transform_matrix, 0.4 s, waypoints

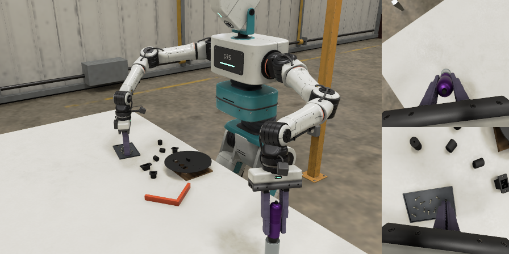R 546 -210 15, 0 0 -100, 43 90 0, 2. L 478 659 128, 8 16 -98, 92 -39 1, 33. Base. Camera 1081 1237 751, -48 -79 -38, -85 52 -2
right matrix: -0.901 0.434 -0.003 0.546 0.434 0.901 0.002 -0.210 0.004 0.001 -1.000 0.015; gripper: 0.002
left matrix: 0.388 0.919 0.075 0.478 0.905 -0.395 0.161 0.659 0.177 0.006 -0.984 0.128; gripper: 0.033
base: 0.000 0.000 0.000

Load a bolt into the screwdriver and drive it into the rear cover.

right matrix: -0.811 0.584 0.047 0.523 0.582 0.794 0.179 -0.195 0.067 0.173 -0.983 0.036; gripper: 0.000
left matrix: 0.388 0.919 0.070 0.478 0.904 -0.394 0.163 0.660 0.177 0.000 -0.984 0.182; gripper: 0.023
